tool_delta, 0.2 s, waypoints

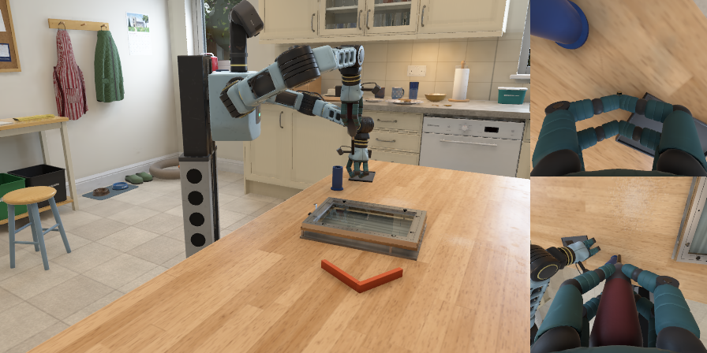R 293 209 1366, 12 97 23, -39 26 -88, 7, tips 19 -11 129, 19 12 129, -19 12 129, -19 -12 129. L 357 472 1549, -7 100 -6, -14 5 99, 0, tips 19 5 108, 19 -4 108, -19 -5 108, -19 5 108. Base. Camera 485, 0 28 96, 100 1 0

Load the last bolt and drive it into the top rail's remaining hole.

R500499499500500500493t498510496i503481490m503483491r503520490 L503512490510516488500t500491493i500513488m500513488r500486488 B500500500
